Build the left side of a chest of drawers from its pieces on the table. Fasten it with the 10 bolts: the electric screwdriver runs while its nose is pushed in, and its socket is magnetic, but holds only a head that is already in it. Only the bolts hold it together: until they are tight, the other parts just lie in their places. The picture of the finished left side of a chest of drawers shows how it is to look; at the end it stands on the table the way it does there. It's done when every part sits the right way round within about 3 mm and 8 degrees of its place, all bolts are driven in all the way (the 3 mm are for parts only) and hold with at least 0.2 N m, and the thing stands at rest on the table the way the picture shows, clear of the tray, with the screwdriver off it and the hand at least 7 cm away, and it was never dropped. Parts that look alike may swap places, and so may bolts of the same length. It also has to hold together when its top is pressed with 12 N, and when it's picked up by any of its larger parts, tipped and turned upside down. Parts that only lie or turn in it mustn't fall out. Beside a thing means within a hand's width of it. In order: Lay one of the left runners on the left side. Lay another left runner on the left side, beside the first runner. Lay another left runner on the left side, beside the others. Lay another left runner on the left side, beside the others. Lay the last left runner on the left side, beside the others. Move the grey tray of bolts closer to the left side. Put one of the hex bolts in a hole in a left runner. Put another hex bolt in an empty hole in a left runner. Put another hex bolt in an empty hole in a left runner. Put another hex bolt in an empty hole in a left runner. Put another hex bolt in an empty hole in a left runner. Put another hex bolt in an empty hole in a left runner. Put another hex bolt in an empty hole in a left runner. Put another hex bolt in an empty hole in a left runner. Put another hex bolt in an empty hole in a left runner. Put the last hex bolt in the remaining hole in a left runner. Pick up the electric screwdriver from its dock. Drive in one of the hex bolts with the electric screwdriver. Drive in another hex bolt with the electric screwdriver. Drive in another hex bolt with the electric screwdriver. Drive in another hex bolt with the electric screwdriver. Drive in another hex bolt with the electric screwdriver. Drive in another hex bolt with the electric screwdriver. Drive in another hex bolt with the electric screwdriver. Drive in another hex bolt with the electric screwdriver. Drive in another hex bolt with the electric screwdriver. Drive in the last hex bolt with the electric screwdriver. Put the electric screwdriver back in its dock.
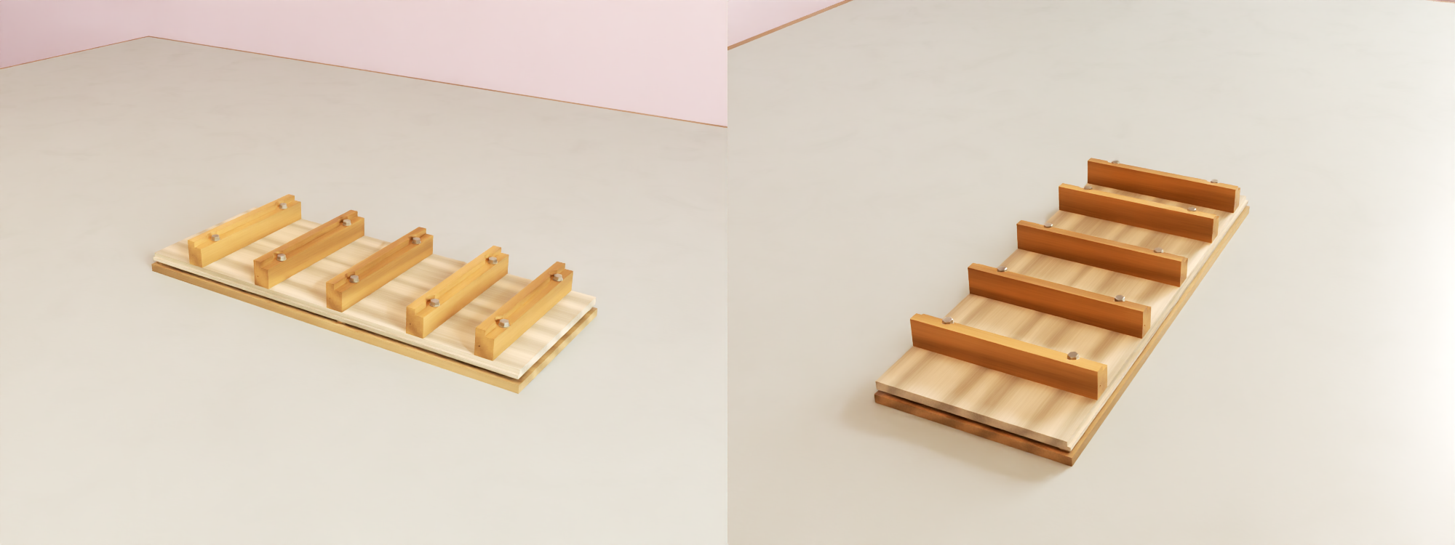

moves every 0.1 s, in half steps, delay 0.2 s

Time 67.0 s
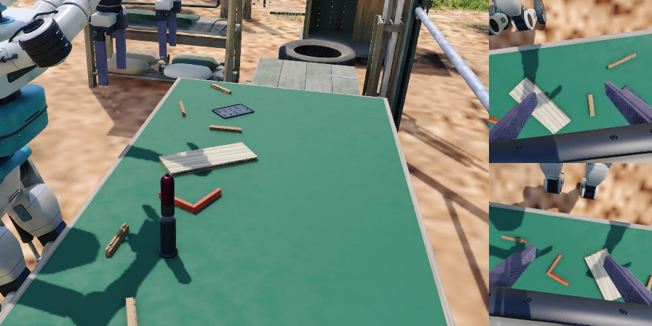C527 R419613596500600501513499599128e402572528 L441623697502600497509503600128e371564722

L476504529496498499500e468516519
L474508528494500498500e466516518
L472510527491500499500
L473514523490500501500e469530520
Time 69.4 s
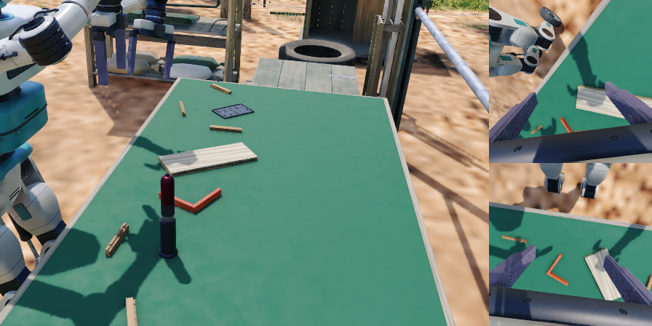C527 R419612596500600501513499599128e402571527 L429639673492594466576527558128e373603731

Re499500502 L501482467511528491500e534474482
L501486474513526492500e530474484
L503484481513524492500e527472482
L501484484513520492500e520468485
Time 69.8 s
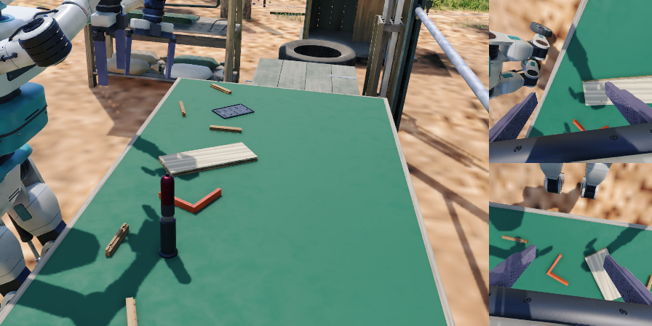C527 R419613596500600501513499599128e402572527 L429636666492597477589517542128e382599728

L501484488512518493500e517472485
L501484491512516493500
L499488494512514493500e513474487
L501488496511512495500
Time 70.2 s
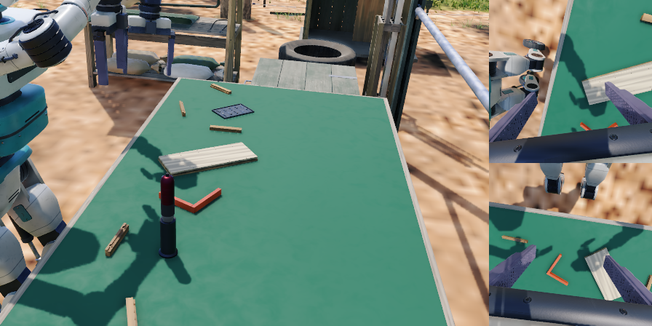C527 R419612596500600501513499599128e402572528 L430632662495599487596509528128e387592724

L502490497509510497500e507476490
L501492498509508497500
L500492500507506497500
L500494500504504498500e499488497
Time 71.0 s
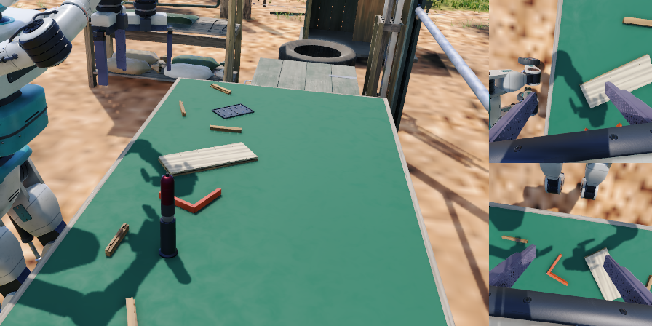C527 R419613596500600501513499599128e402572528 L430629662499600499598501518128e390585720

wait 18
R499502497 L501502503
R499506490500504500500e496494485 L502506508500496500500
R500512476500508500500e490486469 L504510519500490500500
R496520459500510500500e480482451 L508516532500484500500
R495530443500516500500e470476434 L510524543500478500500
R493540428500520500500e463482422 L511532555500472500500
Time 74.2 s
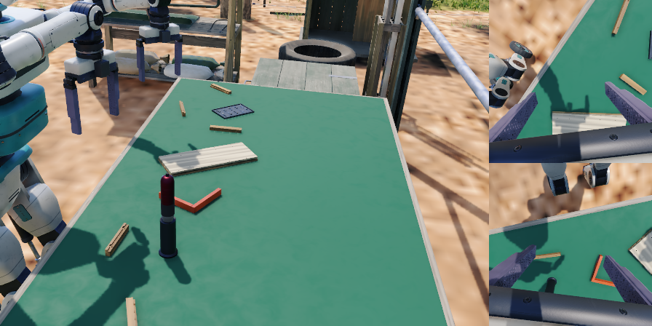C527 R415633558501600501548499588128e384576489 L436646692500600498576501565128e375595731

R491546410499526502500e437530446 L513540574500464500500
R492548408497524501500 L516538573503464499500
R494548409498524499500 L518536574503464499500
R495546415500524500500 L518538574501464498500
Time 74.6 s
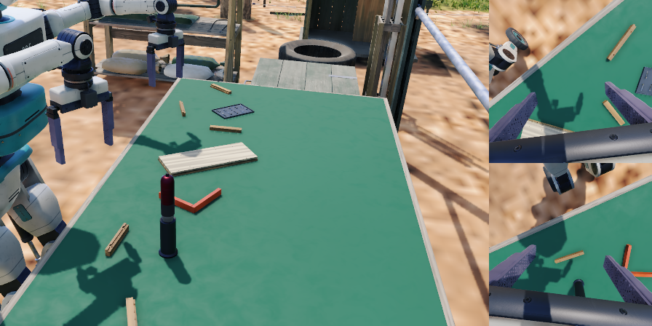C527 R414644538500600501565499576128e371584475 L439655708500600498555502583128e369598733

R494544423499522502500 L516538573501466498500
R494538433497518501500 L516538573501466498500
R495532446498516499500 L516538573501464498500
R495524458498512499500 L516538573502464501500
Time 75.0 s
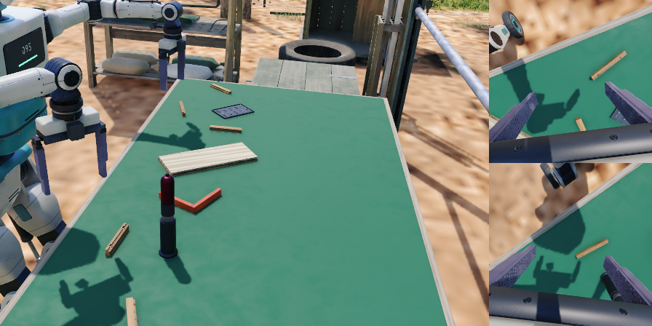C527 R412655519500600501578499563128e357592467 L443663725500600499530501595128e368599733

R496516471500508500500 L516540569502464501500
R497510479500506500500 L515544563501466498500
R499506487 L512546554501470498500
R499502494 L511548541501476498500
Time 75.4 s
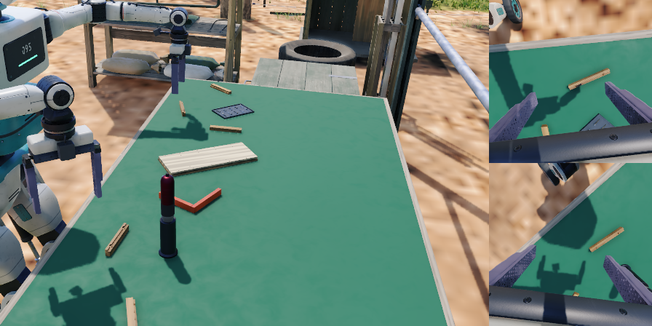C527 R411660509501600501583499555128e350595464 L446672741500600499503501600128e372600732

R500502500499502502500 L508548527501482498500
L504544515503486499500e513504494
R500500500500500500500 L501534506503492499500
L502520501501496498500
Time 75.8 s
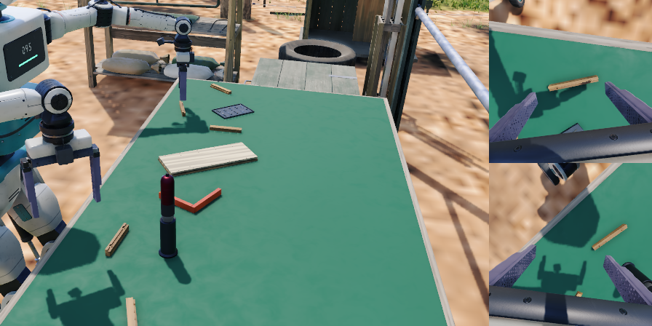C527 R411661507500600500584500554128e349596464 L448683750501600499483501599128e378603730

L499512502
hold
L500500500500500500500
hold
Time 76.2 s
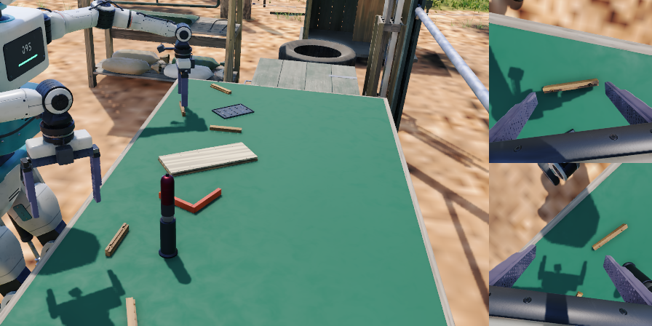C527 R411661507500600500584500554128e349596464 L448688751501600500479501598128e379604729

hold
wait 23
L500504500
L500510500
L499518502
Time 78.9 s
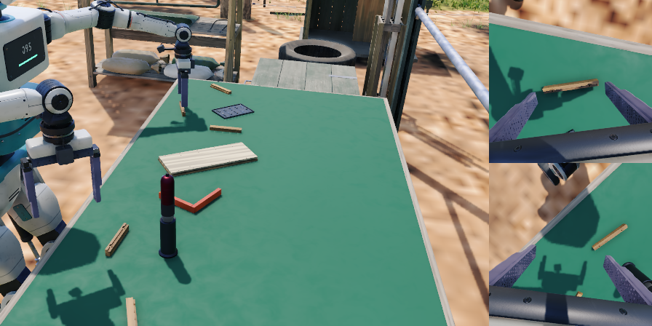C527 R411661507500600500584500554128e349596464 L448688751501600500479501598128e379604729

L499528502
L498534499
L500532500
L500526500
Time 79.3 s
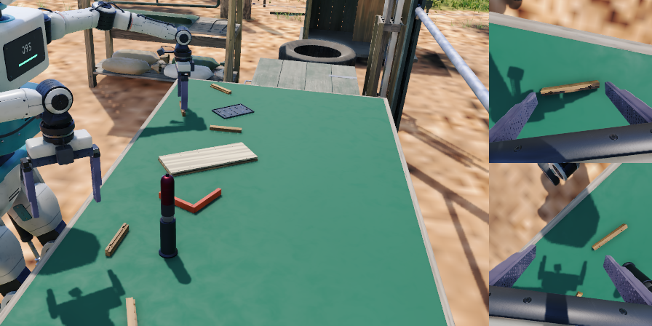C527 R411661507500600500584500554128e349596464 L448692751501600500479501598128e380605729

L500518500
L500510500
L500504500
hold
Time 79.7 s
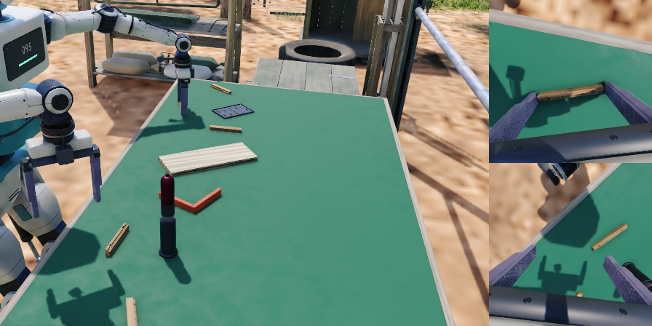C527 R411661507500600500584500554128e349596464 L448698751501600500479501598128e381607728

L500500500500500500485
hold
hold
hold
hold
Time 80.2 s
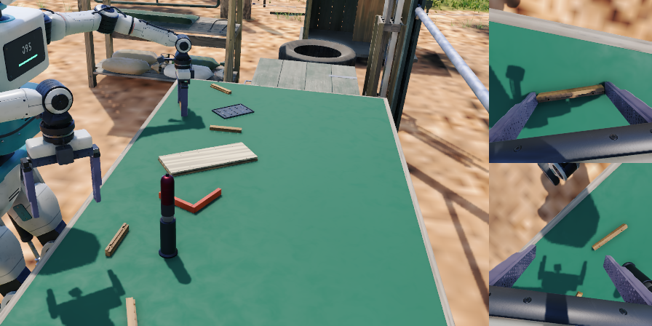C527 R411661507500600500584500554128e349596464 L448699751501600499479501598122e381607728

hold
hold
L500500500500500500490
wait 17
L500496500
L500488500
L500474500
L499456497
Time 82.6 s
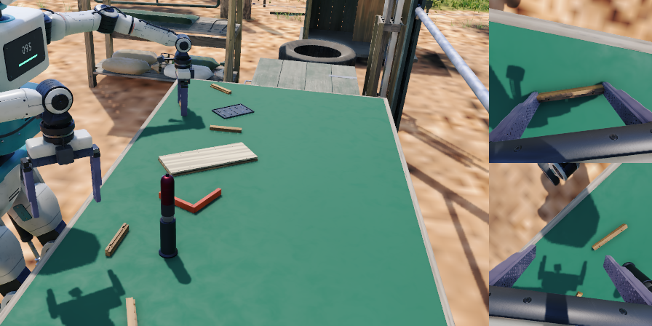C527 R411661507500600500584500554128e349596464 L448698751501600500479501598119e381607728

L499442490500502500500
L495434472500506500500
L490432454499508502500
L487436433499512502500
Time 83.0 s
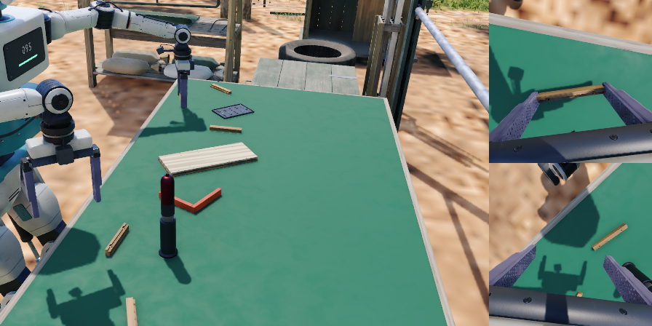C527 R411661507500600500584500554128e349596464 L448688749501600500480500598119e378604729

L484444417499518502500
L482452408499520502500
L482458404499520502500
L482460404497520501500
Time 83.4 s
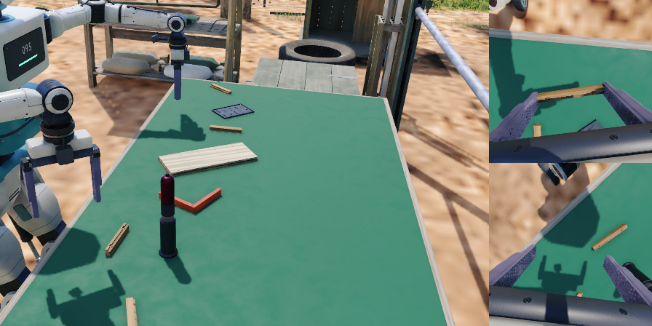C527 R411661507500600500584500554128e349596464 L445674734501600500491500600119e370601733

L481460403497520501500
L480460400498520503500
L481460398498520503500e522486493
Re500502500 L481462398499520502500
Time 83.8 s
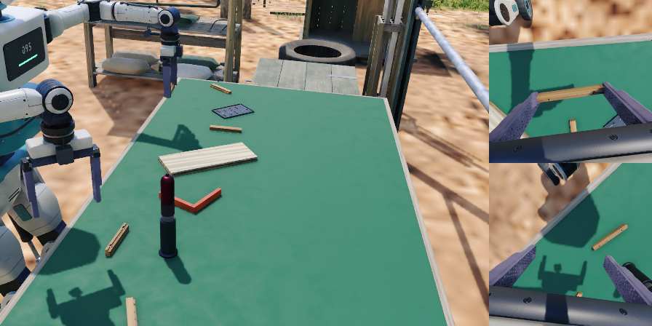C527 R411661507500600500584500554128e349596464 L441665713502600500506500600119e368600733

L481464403499520502500e527486489
L480464405497520501500
L480462405497520501500
L481464406499518502500e544476477
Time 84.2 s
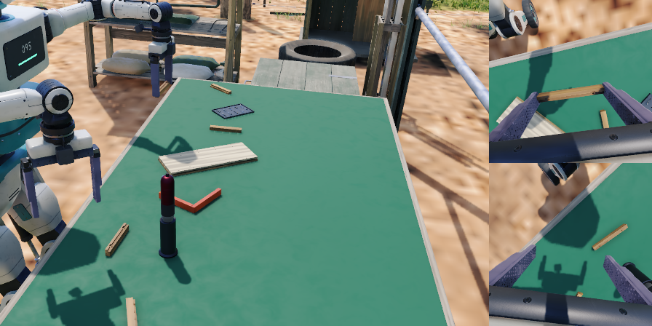C527 R411661507500600500584500554128e349596464 L437656691501600500522500598119e373598731

L484462405499518502500
L482460404499520502500
L480460405499520502500
L479460406497520501500e552466455
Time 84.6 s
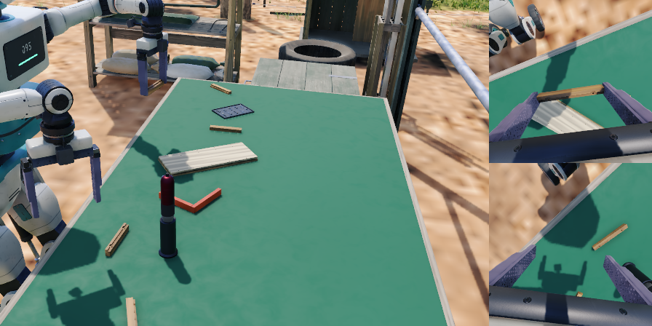C527 R411661507500600500584500554128e349596464 L433648670501600500536500593119e383593726

L479462406497520501500
L482462408500518500500
L485466415500516500500
R500500500 L487472429499516502500e533470450
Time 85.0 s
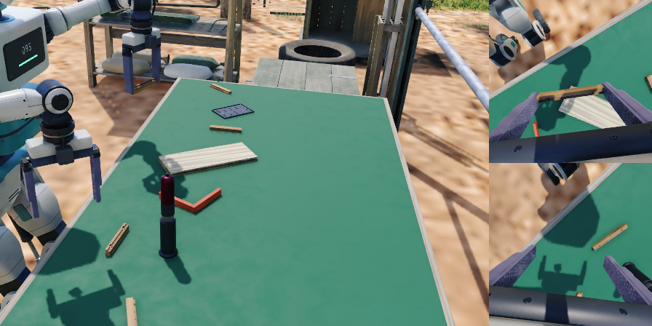C527 R411661507500600500584500554128e349596464 L428639649500600499549500587119e395586717

L490476443497514501500
L494482455498508499500
L495488465498506499500
L495492475499506502500
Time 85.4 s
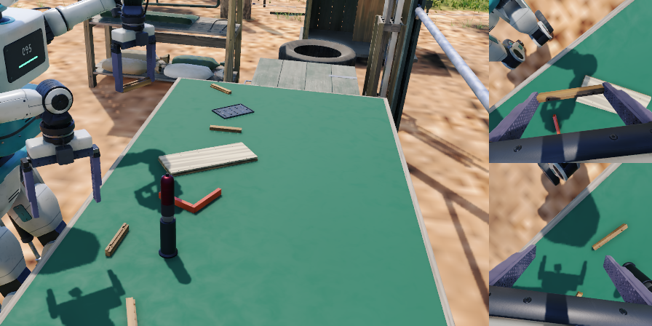C527 R411661507500600500584500554128e349597464 L425633634500600499559500581119e404579705

L497494483
hold
hold
hold
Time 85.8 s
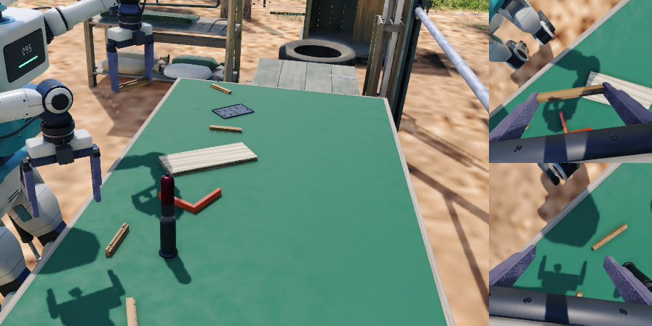C527 R411661507500600500584500554128e349597464 L425631629500600499561501579119e407577700

hold
hold
B502500500
B511500500
B526500500
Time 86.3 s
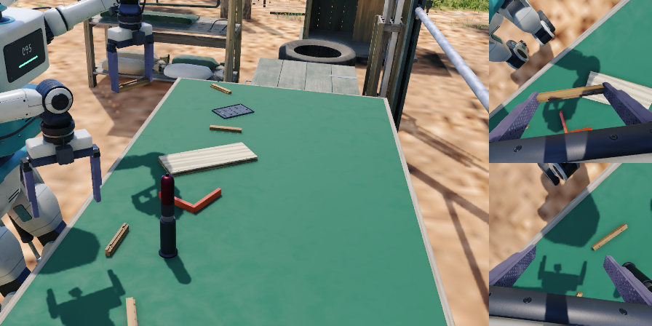C527 R411661507500600500584500554128e349597464 L425631629500600499561501579119e407577700

L504502501500500500500 B538500500
L506502499 B540500500
B531500500
B516500500
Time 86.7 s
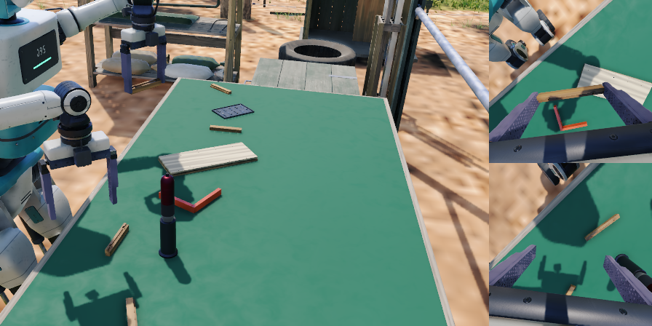C527 R423661506500600500584500554128e358597463 L437631628500600499561501579119e416577699

hold
hold
hold
hold
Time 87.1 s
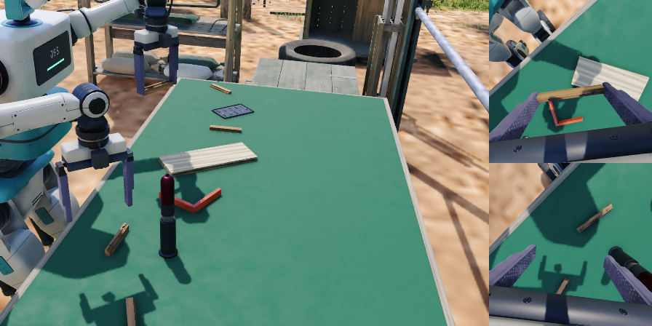C527 R429661505500600500584500554128e368597462 L443631627500600499561501579119e425577698

hold
hold
hold
hold
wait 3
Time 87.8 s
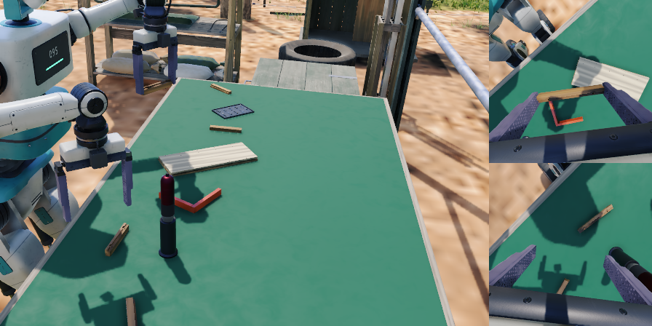C527 R429661505500600500584500554128e367597462 L443631627500600499561501579119e425577698

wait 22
L500502500500502500500
L502506501500506500500
L503512502500512500500
L503518502500518500500
L503524502500524500500
L506530502500532500500
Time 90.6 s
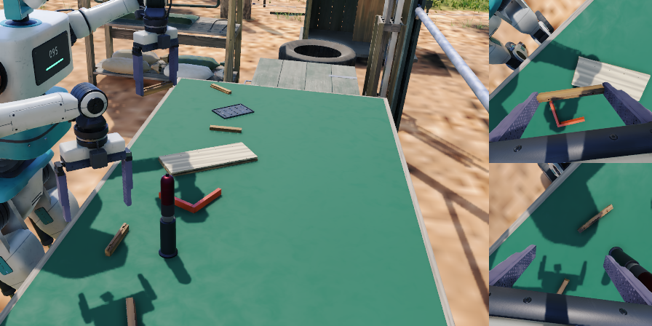C527 R429661505500600500584500554128e367597462 L443632627500600499565501576119e425578698

L508534503500536500500
L507534504500536500500
L507534504498536499500
L507536504498536499500
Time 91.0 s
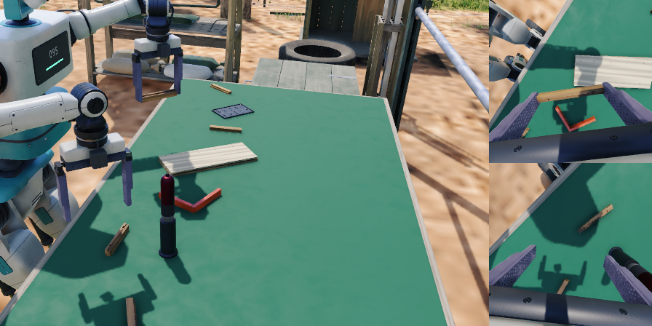C527 R429661505500600500584500554128e367597462 L445639628499600499581501559119e426583699

L508538506501536498500
L509536504501538498500e502514501
L509534501500538500500
L506534502500536500500
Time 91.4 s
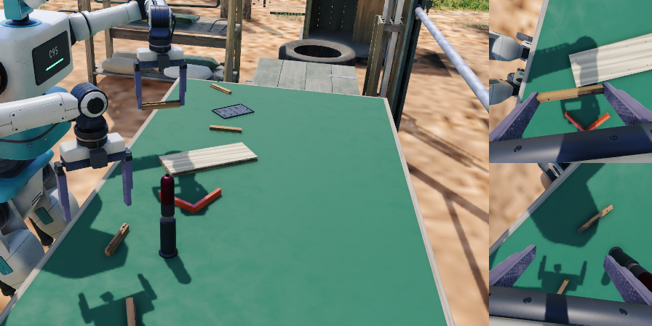C527 R429661505500600500584500554128e367597462 L446647629500600499594501534119e427588700

L508536503500536500500
L508536503500536500500
L508536503500536500500
L508534503498538499500
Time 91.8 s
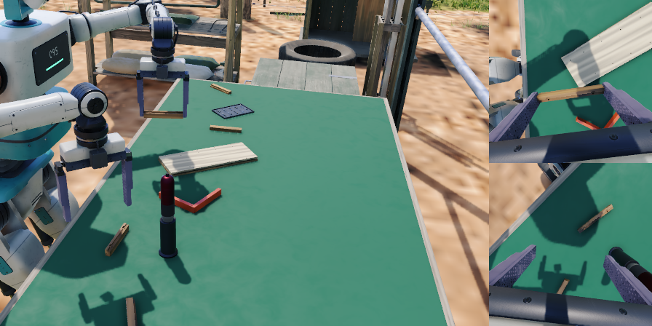C527 R429661505500600500584500554128e367597462 L448655629499600499600501505119e427592701

L508534503498538499500
L508536506501536498500e500510500
L509536504501536498500
L508534503500536500500
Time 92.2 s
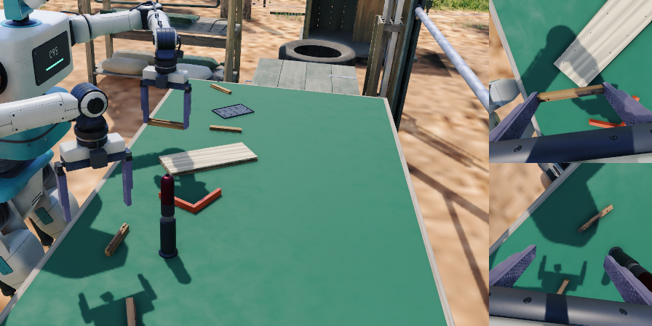C527 R429661505500600500584500554128e367597462 L450663630499600499597501476119e427596701

L506536502500536500500
L508536503500538500500
L507536504500538500500
L507536504498536499500
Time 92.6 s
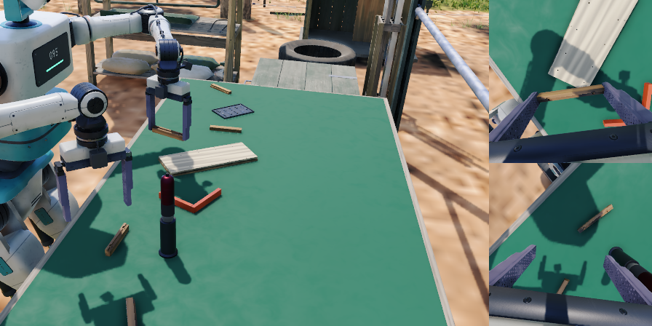C527 R429661505500600500584500554128e367597462 L452671631499600500587501450119e427599701

L507538504498536499500
L505538503500534500500
L505538503500530500500
L503536502500526500500e502508497
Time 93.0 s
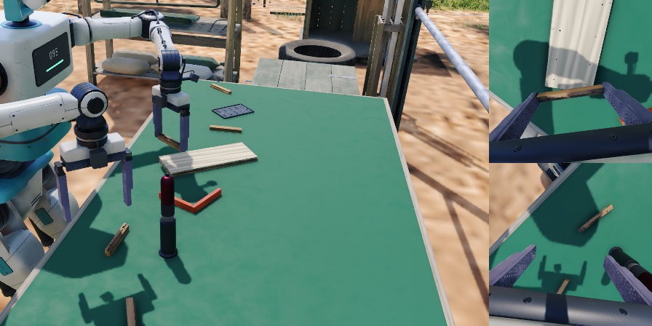C527 R429661505500600500584500554128e367597462 L453679631499600499569500427119e427604701

Re500494500 L502534501501522498500
L501532498500516500500
L500526500500510500500
L502520501500508500500
